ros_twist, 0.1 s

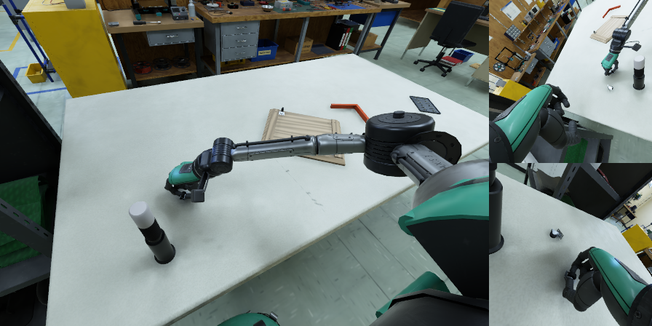R 503 -66 3, 3 3 -100, 65 76 5, 1, tips 18 36 106, 19 59 107, 6 45 63, -10 43 56, -22 42 51. L 471 269 333, 0 0 -100, -71 71 0, 17, tips 17 -24 106, 17 -70 108, 7 -44 74, -10 -40 66, -21 -40 59. Base. Head -27 40. Camera 135 -39 523, 59 -35 -73, -45 -89 6

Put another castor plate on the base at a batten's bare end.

right_twist: {linear: {x: -0.002, y: 0.005, z: 0.051}, angular: {x: 0.00, y: 0.00, z: 0.00}}
right_gripper: {position: 0.000}
right_thumb: {thumb_x: 0.000, thumb_y: 0.000, thumb_z: 0.000}
right_index: {index_x: 0.000, index_y: 0.000, index_z: 0.000}
right_middle: {middle_x: 0.000, middle_y: 0.000, middle_z: 0.000}
right_ring: {ring_x: 0.000, ring_y: 0.000, ring_z: 0.000}
right_little: {little_x: 0.000, little_y: 0.000, little_z: 0.000}
left_twist: {linear: {x: 0.000, y: 0.000, z: 0.000}, angular: {x: 0.00, y: 0.00, z: 0.00}}
left_gripper: {position: 0.017}
left_thumb: {thumb_x: 0.000, thumb_y: 0.000, thumb_z: 0.000}
left_index: {index_x: 0.000, index_y: 0.000, index_z: 0.000}
left_middle: {middle_x: 0.000, middle_y: 0.000, middle_z: 0.000}
left_ring: {ring_x: 0.000, ring_y: 0.000, ring_z: 0.000}
left_little: {little_x: 0.000, little_y: 0.000, little_z: 0.000}
cmd_vel: {linear: {x: 0.000, y: 0.000}, angular: {z: 0.00}}
head: {pan: 0.00, tilt: 0.00}
